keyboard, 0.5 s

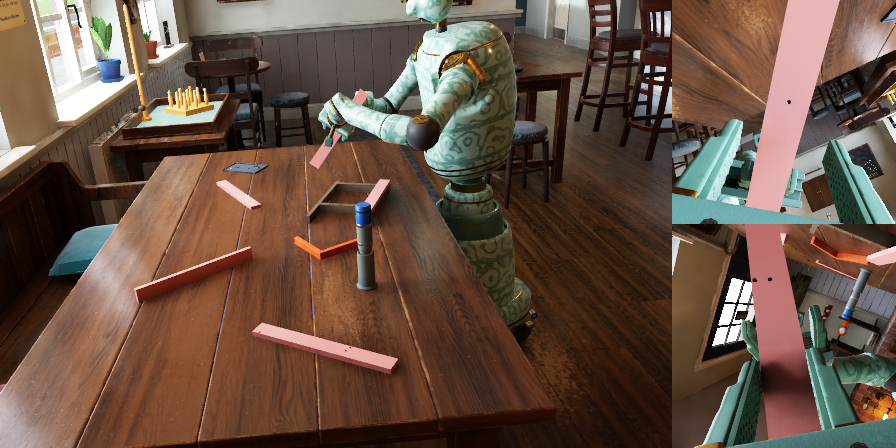R 1 477 2004, -35 10 -93, 80 55 -24, 34. L -34 489 1922, -10 54 84, -80 -55 25, 62. Base. Camera 683, -2 39 92, 100 6 0

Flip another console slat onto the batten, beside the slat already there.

R> x10 L> d3 f10 w27
